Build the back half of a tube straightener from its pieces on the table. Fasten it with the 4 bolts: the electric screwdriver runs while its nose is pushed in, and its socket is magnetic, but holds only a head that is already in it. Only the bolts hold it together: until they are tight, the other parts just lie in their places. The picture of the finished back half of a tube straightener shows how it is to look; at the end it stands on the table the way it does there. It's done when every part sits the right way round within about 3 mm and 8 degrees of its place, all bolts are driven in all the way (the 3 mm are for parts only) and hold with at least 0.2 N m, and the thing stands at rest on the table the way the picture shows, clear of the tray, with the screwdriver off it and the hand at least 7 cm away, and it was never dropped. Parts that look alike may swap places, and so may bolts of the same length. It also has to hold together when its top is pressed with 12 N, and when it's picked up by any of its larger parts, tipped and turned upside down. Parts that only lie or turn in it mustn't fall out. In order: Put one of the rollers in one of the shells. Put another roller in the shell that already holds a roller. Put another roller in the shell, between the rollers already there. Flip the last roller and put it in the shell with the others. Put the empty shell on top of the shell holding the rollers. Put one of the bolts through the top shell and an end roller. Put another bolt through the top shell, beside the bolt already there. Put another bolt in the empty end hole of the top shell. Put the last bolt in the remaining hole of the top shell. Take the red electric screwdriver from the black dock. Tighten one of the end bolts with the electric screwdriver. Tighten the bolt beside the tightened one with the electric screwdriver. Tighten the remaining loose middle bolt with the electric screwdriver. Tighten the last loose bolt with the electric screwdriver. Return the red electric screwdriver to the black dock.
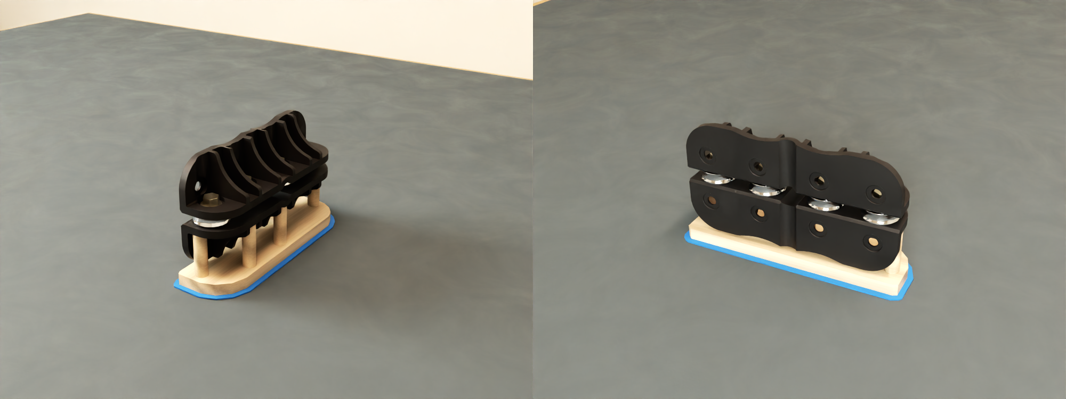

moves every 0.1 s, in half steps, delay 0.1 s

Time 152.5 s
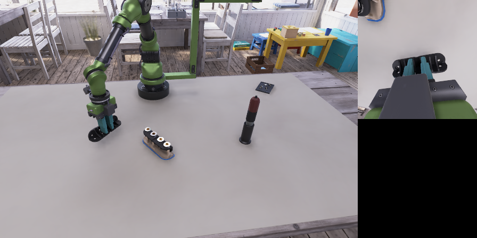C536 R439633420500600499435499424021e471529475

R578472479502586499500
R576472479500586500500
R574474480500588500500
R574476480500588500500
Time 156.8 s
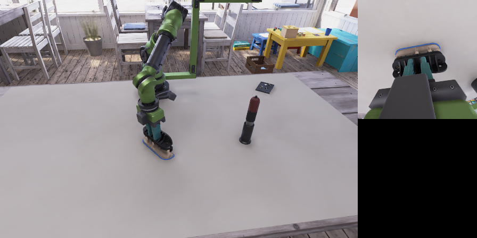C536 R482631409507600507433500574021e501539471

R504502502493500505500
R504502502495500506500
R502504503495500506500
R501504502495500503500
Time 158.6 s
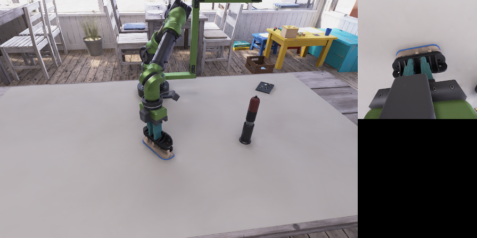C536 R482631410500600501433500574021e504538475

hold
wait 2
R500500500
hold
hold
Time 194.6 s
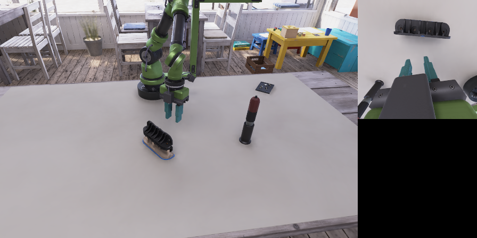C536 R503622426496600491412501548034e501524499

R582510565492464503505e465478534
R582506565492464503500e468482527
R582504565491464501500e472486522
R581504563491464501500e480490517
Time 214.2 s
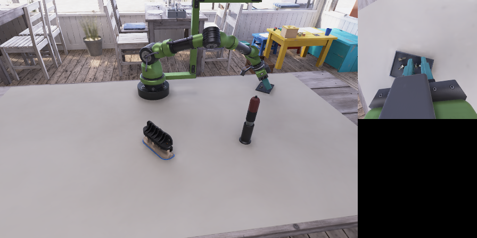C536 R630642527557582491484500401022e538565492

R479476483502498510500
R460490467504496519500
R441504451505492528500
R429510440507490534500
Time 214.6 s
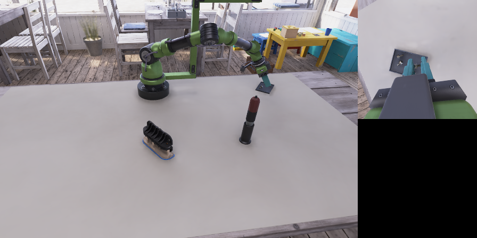C536 R626637523551586493486501401022e535561488

R421512433507490539500e466502444
R416510432507490541500
R417510433506492540500
R422508437505492535500
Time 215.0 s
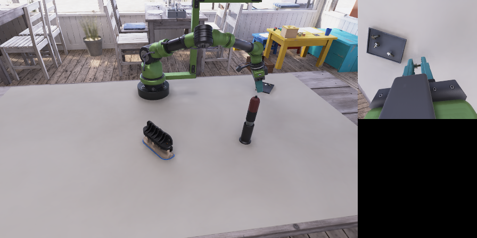C536 R609639509527596501493503400022e527560477

R435512448505492531500
R450518457503494525500
R469522473501496516500
R485524486500498507500e501516492
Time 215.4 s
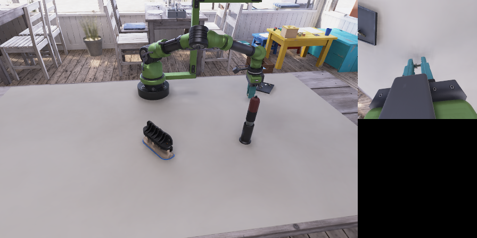C536 R595642497503600505498505400022e523561471

R495520496
R500512500
R500508500
R500506500500500500514
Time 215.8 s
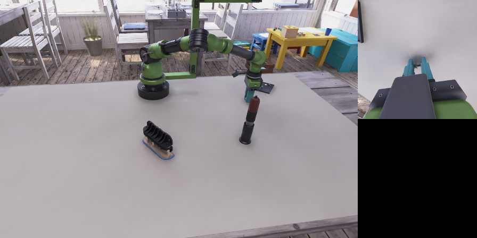C536 R594646497502600505498505400022e523562471

R500504500500500500508
hold
R500502500
hold
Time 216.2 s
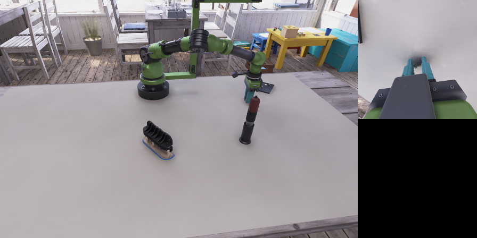C536 R594647497502600505498505400036e523563470

hold
hold
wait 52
R500492500
R498482501
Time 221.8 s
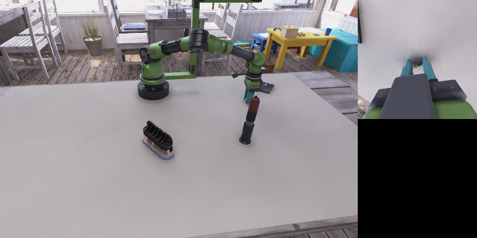C536 R594646497502600505498505400030e523562471

R500476503498512501500
R500476503498530501500
R499482506498550501500
R497492507498566501490e498492504
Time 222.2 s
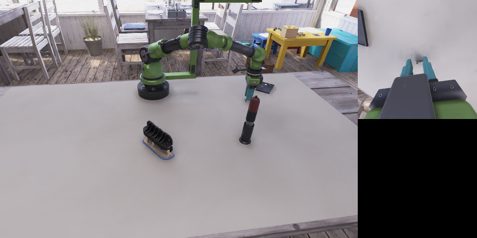C536 R593642497502600504483504402030e523560472

R499496508498580501500
R499498508498588501500
R499498508498590501500
R499498508500592503500e502492510
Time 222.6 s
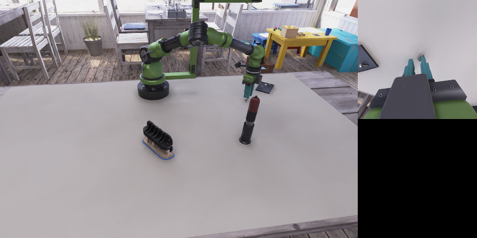C536 R593641499502600502431503428020e523557474

R499498508500592503500
R497500509501590502500
R497500507501580502500
R499502506500568503500
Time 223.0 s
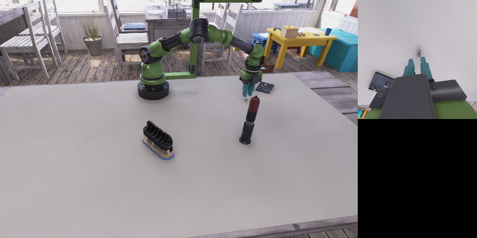C536 R592641501501600501401501486020e523555476

R500508507498552501500e505502504
R498516504500536500500
R498518501500520500500
R500514500500508500500
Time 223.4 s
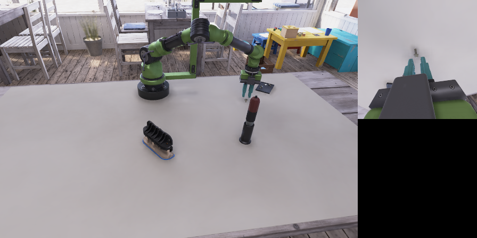C536 R592643502500600500402500521020e525556478

R500512500
R500510500
R500508500
hold
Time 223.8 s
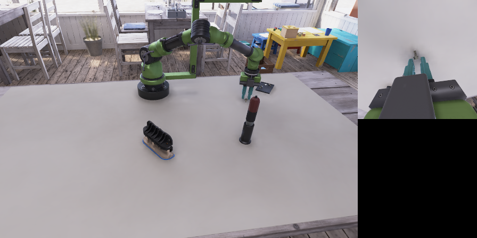C536 R592645502500600500402500522020e525556477

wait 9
R501500502
R503500500500500500481
hold
hold
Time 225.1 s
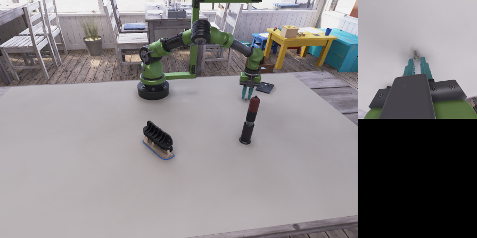C536 R592646502500600500402500522020e526557478

hold
hold
hold
hold
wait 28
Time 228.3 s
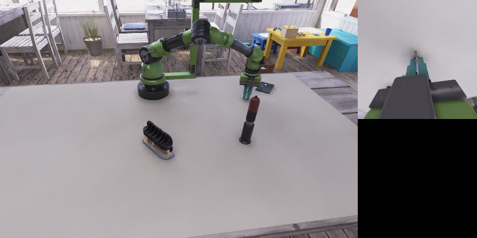C536 R592646502500600500402500521010e526557478

hold
hold
hold
hold
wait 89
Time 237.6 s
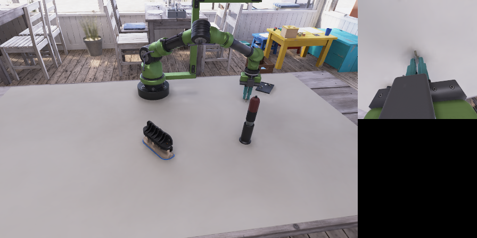C536 R592645502500600500402500521009e526557478

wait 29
R500496500
R500486500
R497476495504500499500
R486474488509502499500
R472478473517502496500
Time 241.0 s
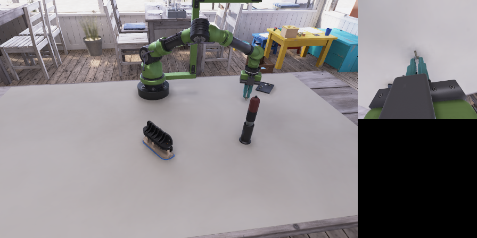C536 R591641500501600503402500522009e523554476

R456484458527502493500
R445490446536502492500
R438496439540504491500e401528411
R433498435542504490500
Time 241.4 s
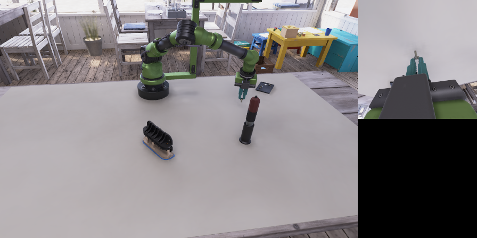C536 R580639490507596526403501524009e505556460

R433496435544504489500
R433494435545504491500
R428492435545504491500e400562450
R428490435544504489500
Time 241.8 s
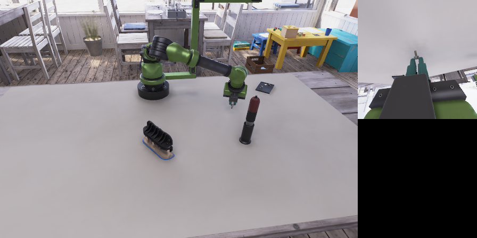C536 R565638476516582555404500527009e483567447

R428492435542504487500
R431494433542502487500
R433494432542502487500e445566487
R436492433542502487500
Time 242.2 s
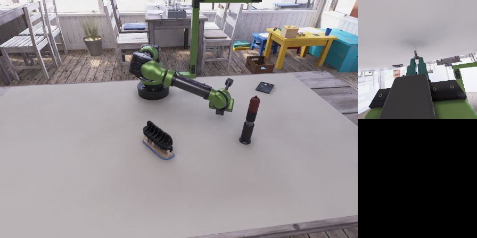C536 R552636463524562575405501530009e469576443

R440492435541502489500
R446496443536502489500
R452502453529502492500
R466508465520502493500
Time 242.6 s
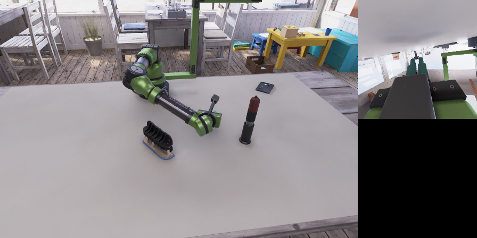C536 R539635449531534589405500533009e462590441

R482516481512500496500
R493518493
hold
hold
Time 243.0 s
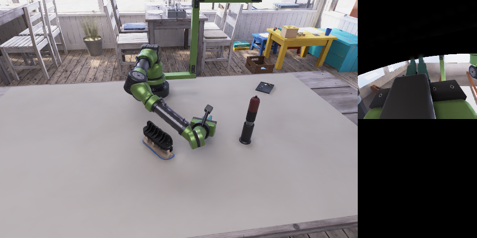C536 R536638446531528591405500533009e463594441

hold
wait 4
R500502500
R500504500
R500506500
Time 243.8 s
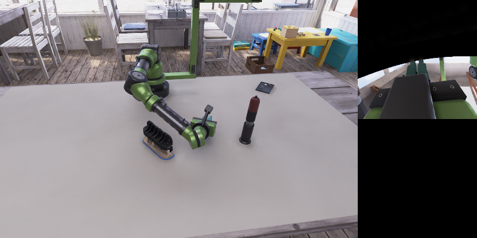C536 R536638446531528591405500533009e463593441

R500506500
R500506500
R500504500
R500504500
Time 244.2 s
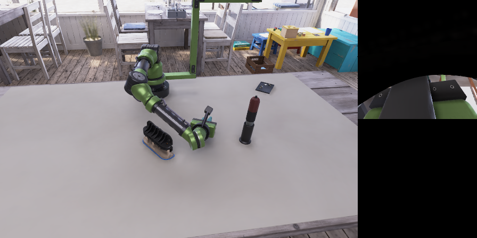C536 R536639446531528591405500533009e464594441

hold
R500502500
hold
R500502500
hold
R500504500
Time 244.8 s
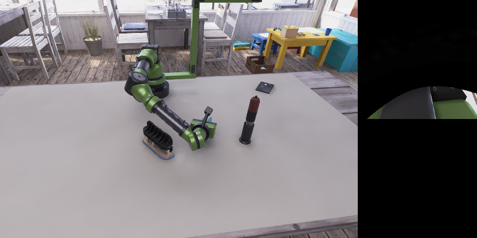C536 R536639446531528591405500533009e464595441

hold
R500500500
hold
hold
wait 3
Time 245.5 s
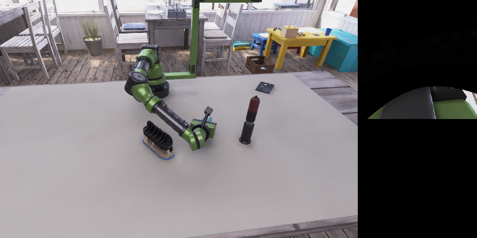C536 R536639446531528591405500533009e464594441

hold
R500500500500500500515
R500500500500500500510
hold
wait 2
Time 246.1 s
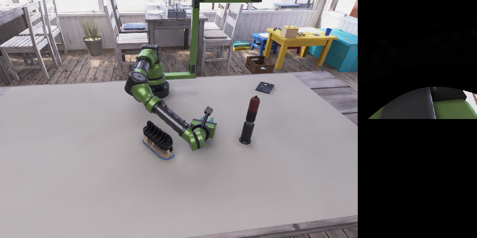C536 R536639446531528591405500533024e464594441

hold
hold
R500500500500500500505
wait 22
R500492500498500501500
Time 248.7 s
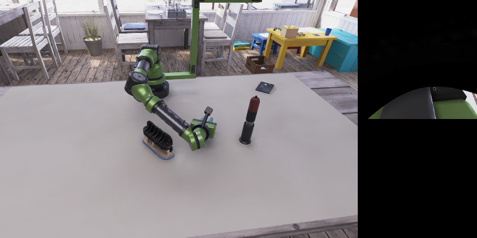C536 R536639446531528591405500533019e464594441

R500482500496500501500
R499482498486500505500
R500490497477500509500
R500498497468500510500
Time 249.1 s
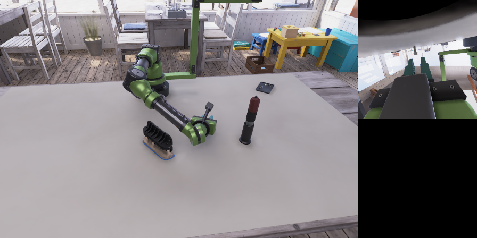C536 R536637446530536588405500533019e463591441

R499504496460498513500
R499506496456498514500
R498508494454498515500e489440512
R495508493453500516500
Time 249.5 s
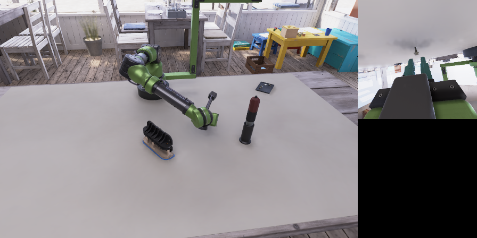C536 R536638445524566571405500531019e460575444

R497506492453500516500
R498504494454498515500
R497502492454498515500
R496502491454498515500e508442526
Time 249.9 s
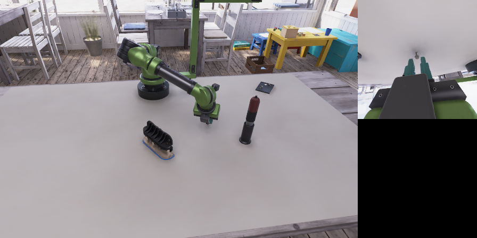C536 R535639444516586548405500531019e460565447

R498502490456500514500
R500500493462500512500
R498498494468498510500
R498500494477498506500
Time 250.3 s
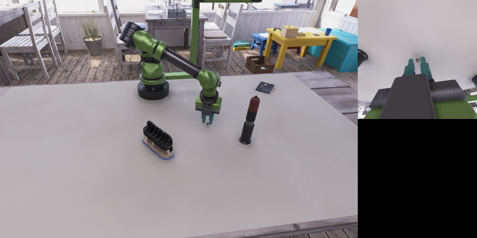C536 R535639442507598520405500530019e463553453

R498500497485500506500
R499500498492500503500
hold
hold
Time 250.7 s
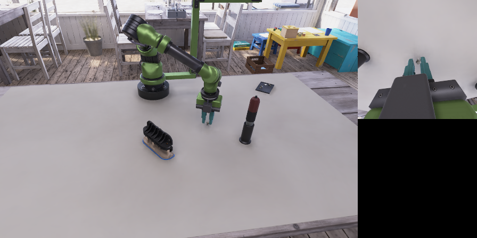C536 R535639441503599510404500530019e466548456

hold
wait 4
R500504500
R500512500498502501500
R501516502
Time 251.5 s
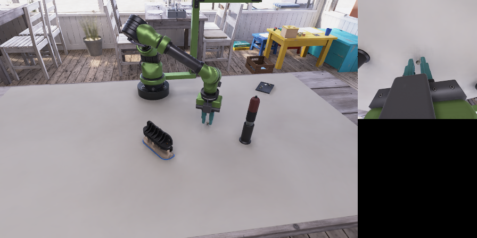C536 R535640441503599510405500530019e466548456

R501512502
R501510502
R501508502
R501506502
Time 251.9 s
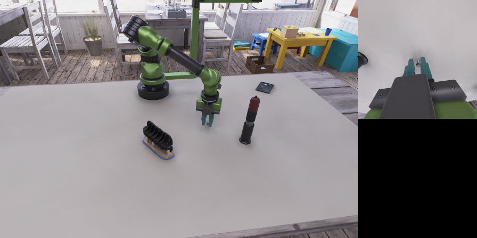C536 R535642441503599510405500531019e467549455

hold
hold
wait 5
R499500498502500499500
R499500498502496499500
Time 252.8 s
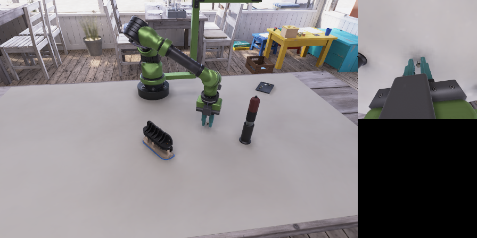C536 R535643441503599510405500530019e467549455

R499500498502494499500
hold
R500500500
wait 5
R500500500500500500481
hold
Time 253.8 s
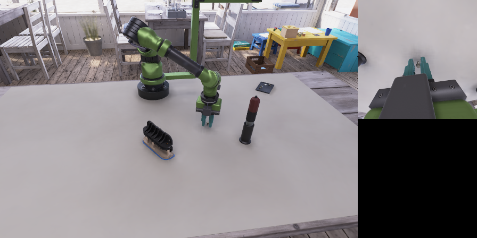C536 R535643441504599511404500528019e466550454

hold
hold
hold
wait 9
R500496500
